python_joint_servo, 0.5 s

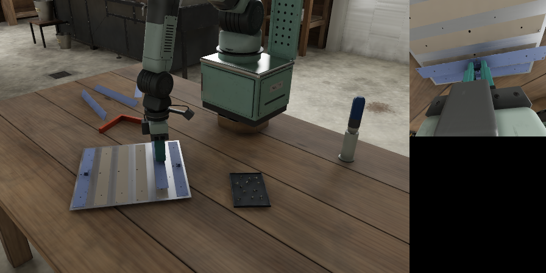R joints -8 51 -1 115 2 14 40, 417 25 49, 0 0 -100, -58 -82 0, 17. Camera 975 748 609, -63 -61 -48, -70 72 0
arm.servo_j([-0.138, 0.898, -0.010, 2.008, 0.043, 0.238, 0.705])
arm.gripper.move(0.017)

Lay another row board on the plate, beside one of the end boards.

arm.servo_j([-0.142, 0.933, -0.009, 1.989, 0.052, 0.218, 0.712])
arm.gripper.move(0.000)
